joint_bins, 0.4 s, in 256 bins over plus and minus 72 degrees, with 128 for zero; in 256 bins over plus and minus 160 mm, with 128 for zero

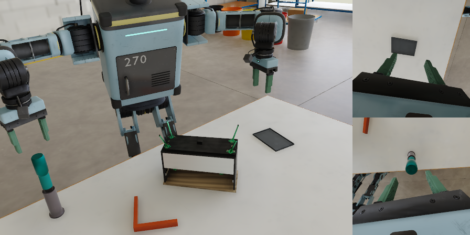R joints 116 70 -94 94 -87 95 -1, 467 -460 275, -2 -1 -100, 42 -91 0, 70. L joints 100 73 -80 119 -91 93 -45, 400 367 244, 0 1 -100, -100 0 0, 70. Torso joints 468. Base. Camera 1296 -308 716, -83 29 -48, 36 93 -7

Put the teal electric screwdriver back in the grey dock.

done
